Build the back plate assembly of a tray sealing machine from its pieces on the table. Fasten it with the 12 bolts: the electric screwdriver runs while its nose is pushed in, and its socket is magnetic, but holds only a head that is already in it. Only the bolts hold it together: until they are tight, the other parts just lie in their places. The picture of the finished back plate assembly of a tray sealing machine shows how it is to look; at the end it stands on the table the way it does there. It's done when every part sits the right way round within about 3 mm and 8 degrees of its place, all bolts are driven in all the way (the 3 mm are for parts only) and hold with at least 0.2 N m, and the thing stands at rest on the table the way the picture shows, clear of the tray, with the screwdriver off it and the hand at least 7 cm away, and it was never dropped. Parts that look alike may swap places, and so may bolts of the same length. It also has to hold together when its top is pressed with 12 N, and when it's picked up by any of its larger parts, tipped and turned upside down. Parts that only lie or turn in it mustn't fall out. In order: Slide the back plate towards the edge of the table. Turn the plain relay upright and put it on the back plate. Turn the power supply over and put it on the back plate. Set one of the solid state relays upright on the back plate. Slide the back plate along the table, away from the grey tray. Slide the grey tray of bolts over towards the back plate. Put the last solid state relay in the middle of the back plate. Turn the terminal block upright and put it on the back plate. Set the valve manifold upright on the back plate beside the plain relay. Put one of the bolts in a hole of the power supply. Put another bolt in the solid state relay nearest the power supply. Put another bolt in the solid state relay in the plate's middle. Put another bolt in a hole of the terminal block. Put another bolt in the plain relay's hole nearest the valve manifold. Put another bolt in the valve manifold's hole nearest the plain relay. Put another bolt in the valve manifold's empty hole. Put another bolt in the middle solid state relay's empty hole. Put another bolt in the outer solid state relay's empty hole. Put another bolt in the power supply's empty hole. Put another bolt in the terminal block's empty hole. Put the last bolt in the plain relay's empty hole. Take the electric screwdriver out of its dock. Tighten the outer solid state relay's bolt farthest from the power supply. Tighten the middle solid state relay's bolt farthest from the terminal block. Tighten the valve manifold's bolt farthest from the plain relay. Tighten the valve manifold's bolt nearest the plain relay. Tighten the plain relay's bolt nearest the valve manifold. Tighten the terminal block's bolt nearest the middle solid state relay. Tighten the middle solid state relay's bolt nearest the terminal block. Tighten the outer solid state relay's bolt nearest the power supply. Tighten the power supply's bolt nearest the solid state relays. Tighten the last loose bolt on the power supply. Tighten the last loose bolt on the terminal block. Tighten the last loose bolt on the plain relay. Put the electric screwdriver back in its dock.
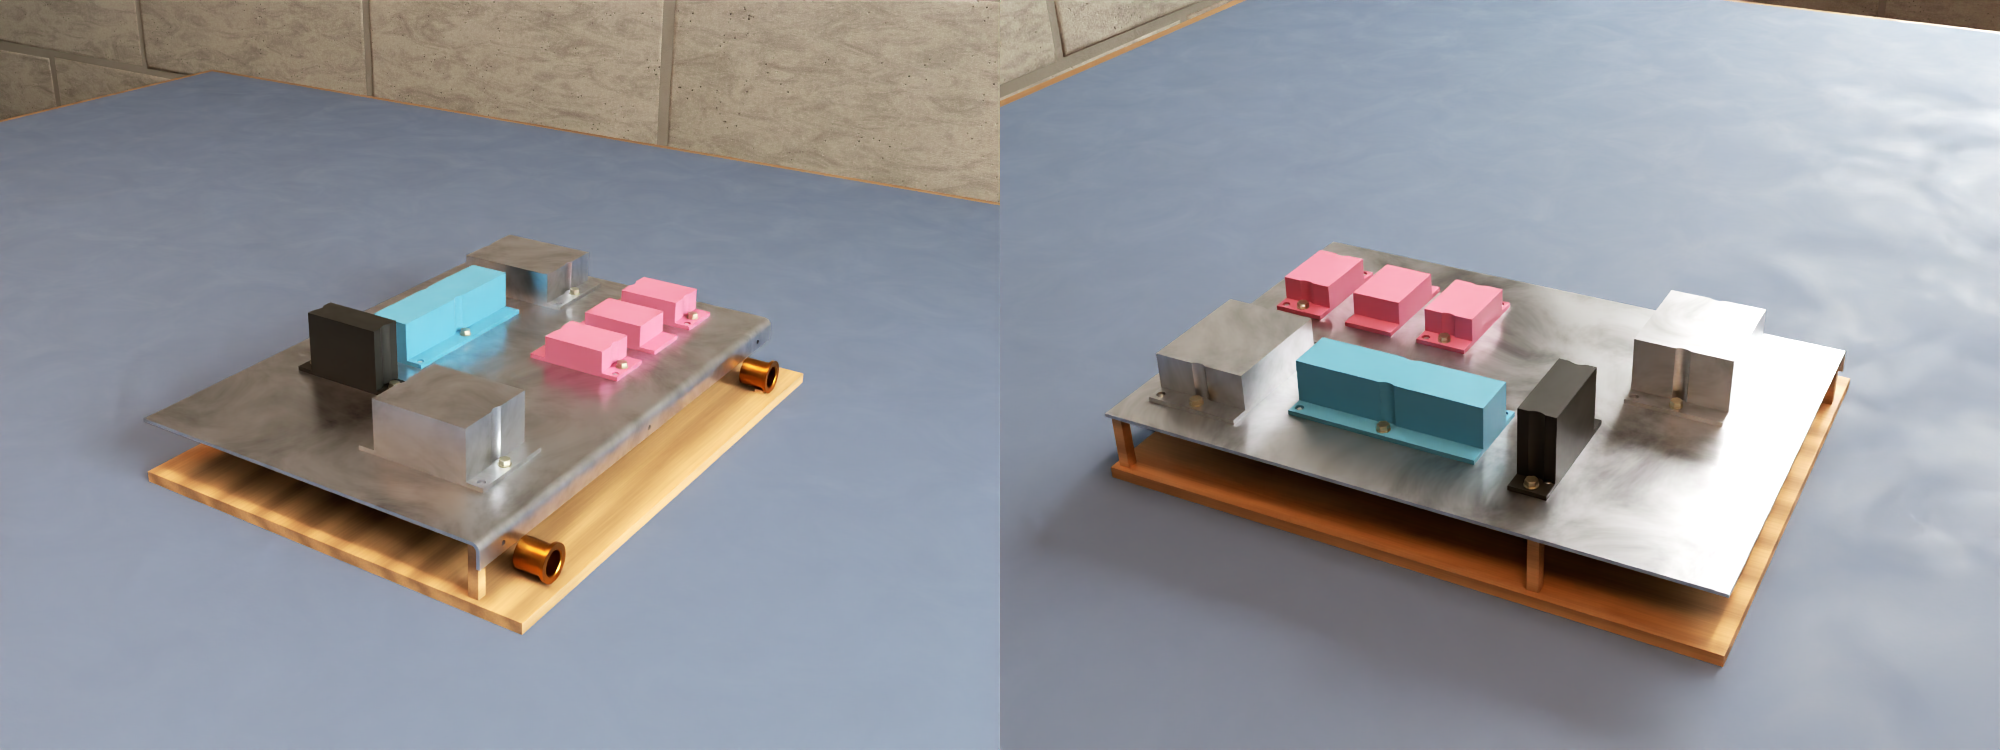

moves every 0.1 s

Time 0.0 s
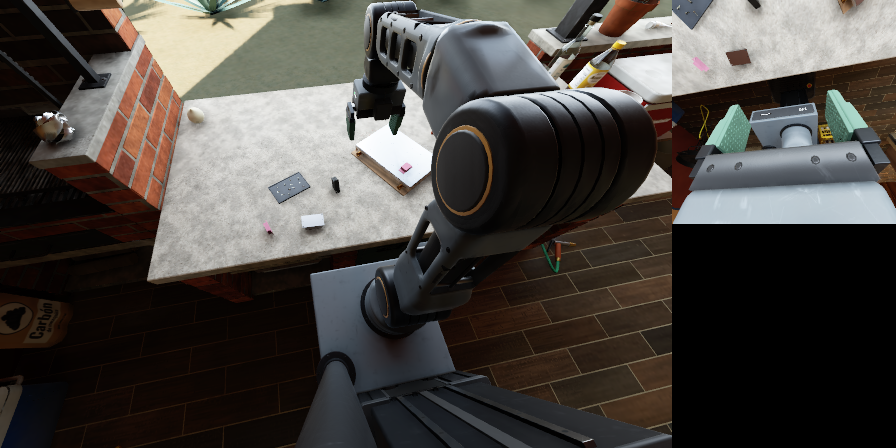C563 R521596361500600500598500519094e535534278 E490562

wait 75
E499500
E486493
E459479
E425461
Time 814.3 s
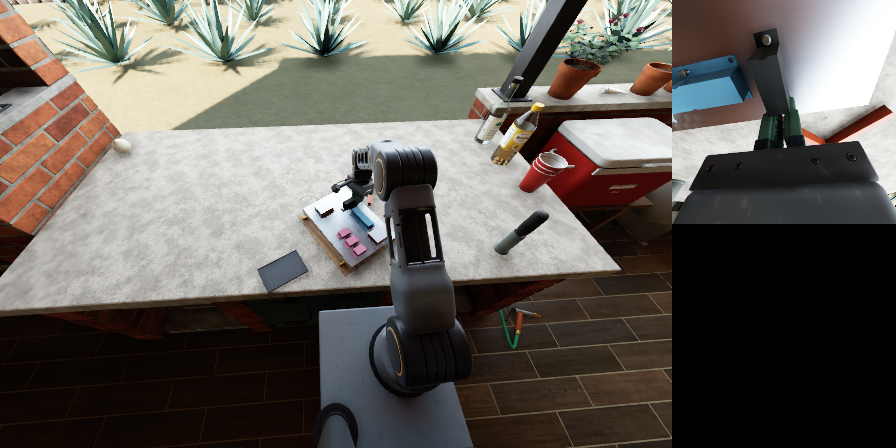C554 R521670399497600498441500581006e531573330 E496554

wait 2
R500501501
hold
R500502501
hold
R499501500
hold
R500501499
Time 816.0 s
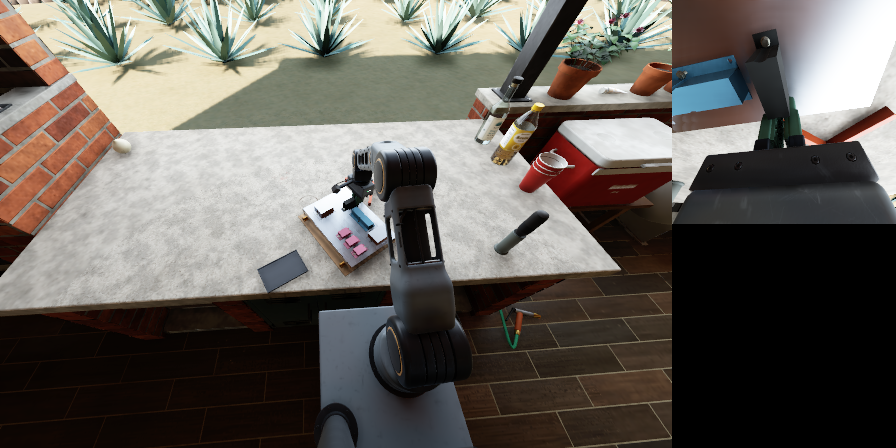C554 R521670399497600498441500581006e532574330 E496554

R500501502
hold
R499501501
R499501500
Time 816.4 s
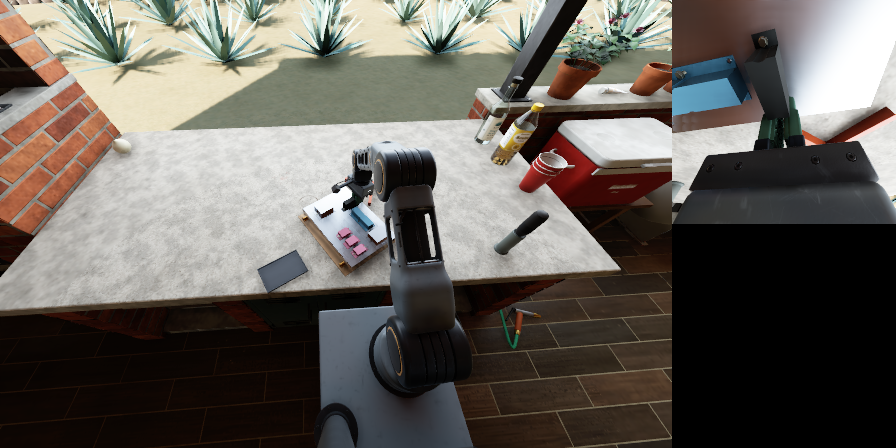C554 R521671399497600497441500581006e531574330 E496554

R498501500
R499501499
hold
R500500498
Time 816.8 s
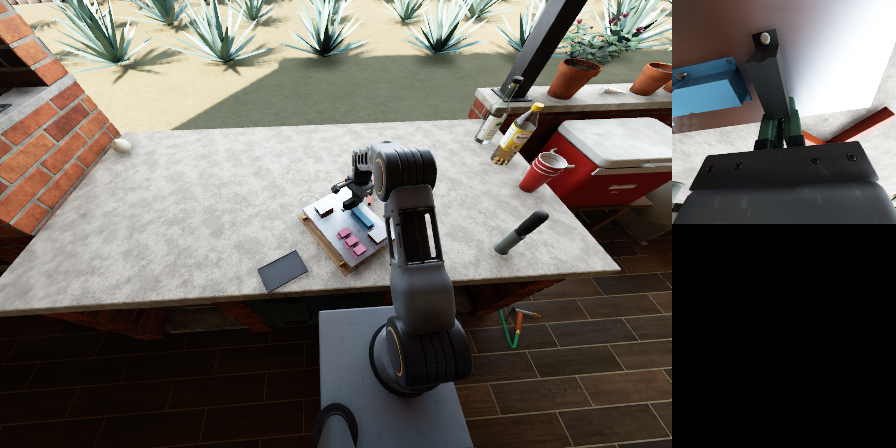C554 R521671399497600498441500581006e531574330 E496554

R501501498
R501501499
hold
R502502500
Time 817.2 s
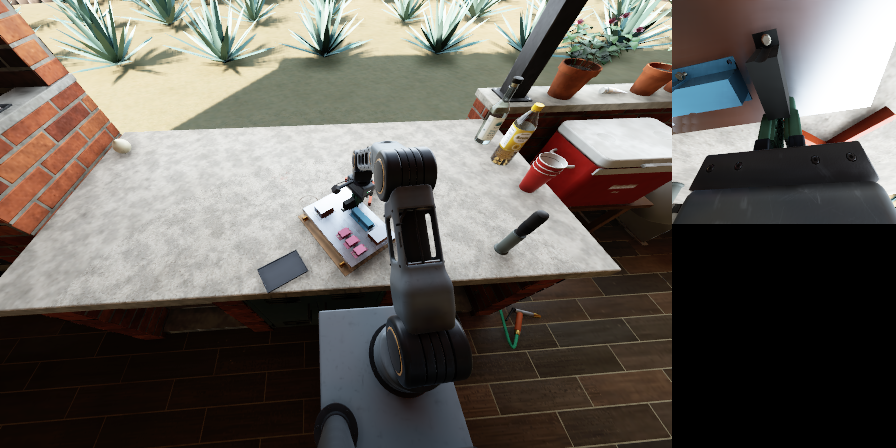C554 R521671399497600498441500581006e532574330 E496554

hold
R501501501
R500501502
hold
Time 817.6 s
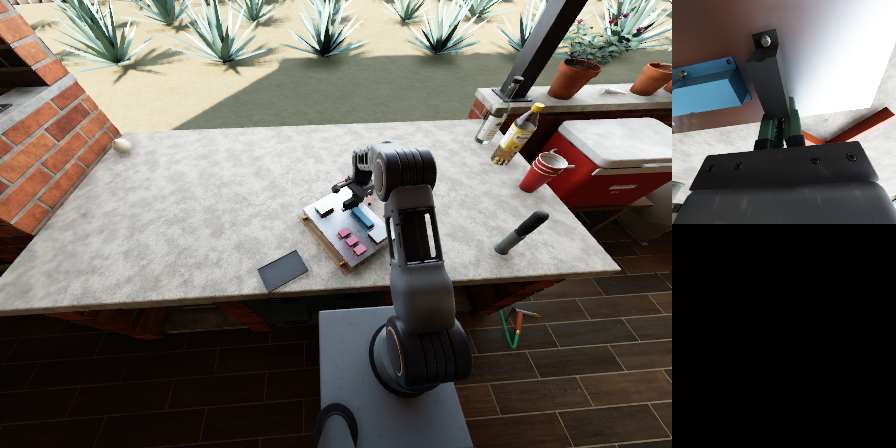C554 R521671399497600497441500581006e532574330 E496554

R499501502
R499501501
R499501500
hold
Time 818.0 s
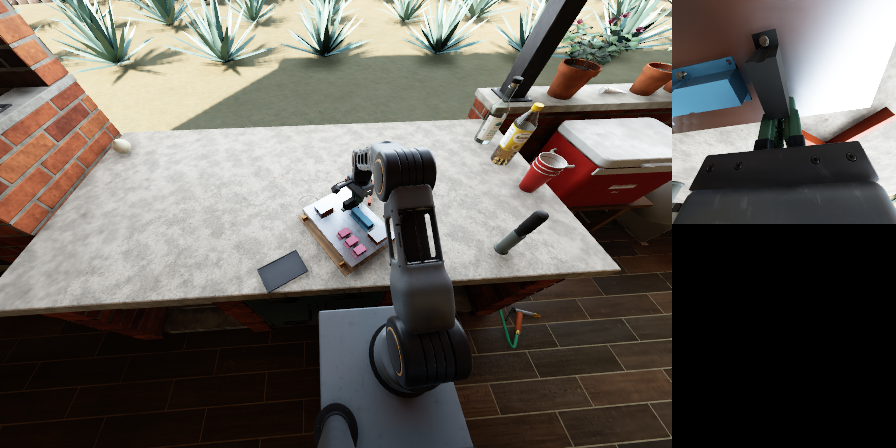C554 R521671399497600498441500581006e531574330 E496554

R499501499
R499501498
R500501498
R501501498
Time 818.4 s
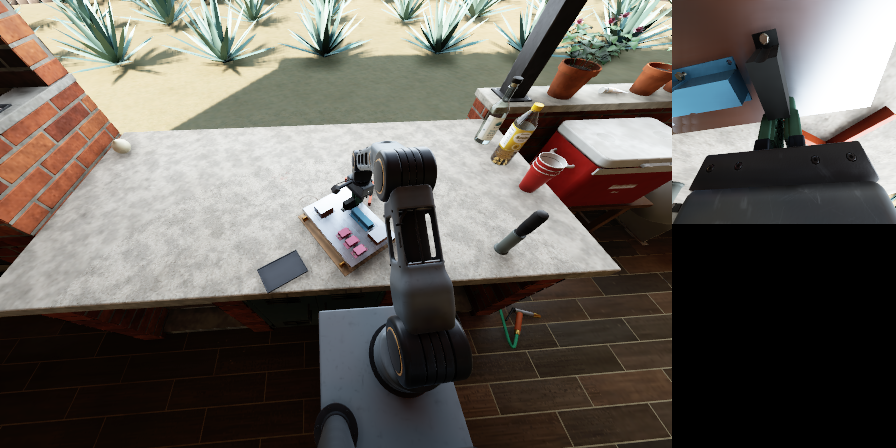C554 R521671399497600498441500581006e531574330 E496554

hold
R501501499
hold
hold
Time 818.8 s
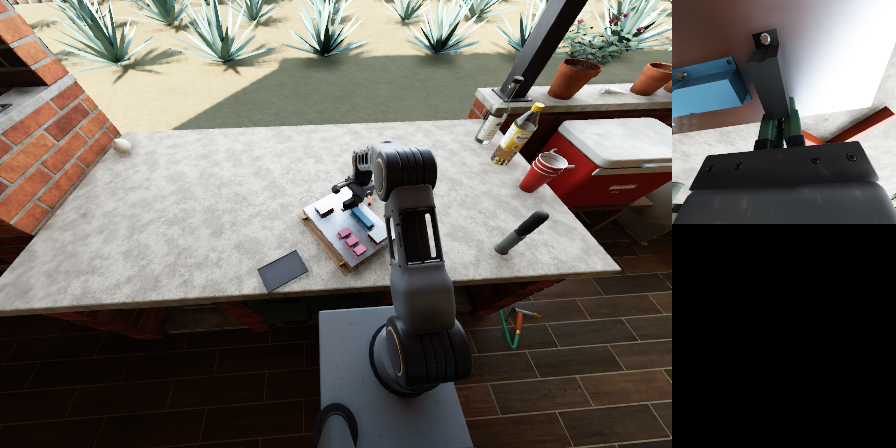C554 R521671399497600498441500581006e532574330 E496554

hold
hold
hold
R501501499499500500514
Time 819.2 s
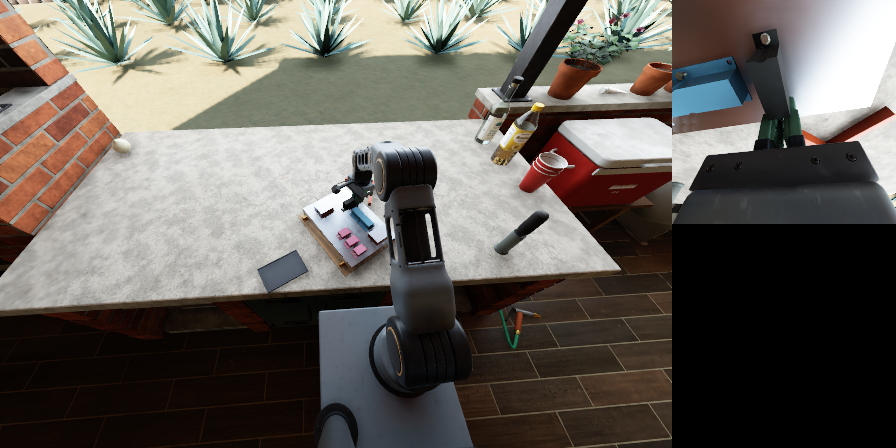C554 R521671399497600498441500581006e532574330 E496554

R501501499499500500505
hold
hold
hold
